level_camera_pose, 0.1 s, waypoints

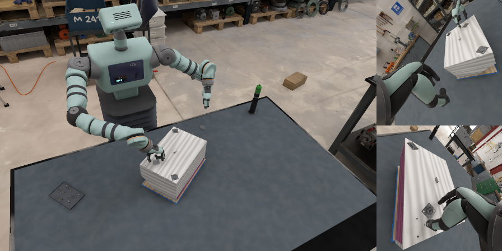R -104 965 771, -9 100 -3, 96 9 25, 30, tips 13 11 104, 12 72 106, 6 36 62. L 135 880 1082, 0 100 0, -10 0 99, 12, tips 14 -22 91, 15 -57 92, 5 -36 62. Base. Camera 1151, 4 69 72, 100 -5 0
R474741443491600497596509525030t500500500i500500500m500500500 L534720520500600500490500599012t500500500i500500500m500500500 B500500500

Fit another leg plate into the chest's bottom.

R474740441498600500597502525029i500497500m499501501 L534720521500600500490500599011t500499500i499499500
